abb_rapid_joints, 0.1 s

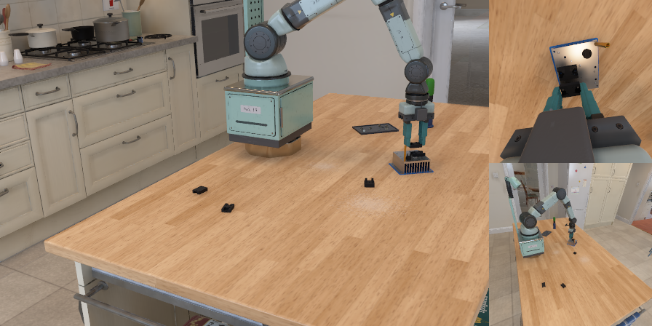R joints -12 52 -3 102 6 26 56, 478 50 76, 0 0 -100, -78 -63 0, 37. Camera 955 -1665 642, -51 79 -34, 85 53 -4
MoveAbsJ [-12.1,52.1,-3.4,102.4,6.2,25.6,55.6], vmax, fine, tool0;
g_MoveTo 37.3;

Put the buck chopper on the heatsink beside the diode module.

MoveAbsJ [-12.2,52.4,-3.5,102.3,6.4,25.5,56.0], vmax, fine, tool0;
g_MoveTo 0.4;
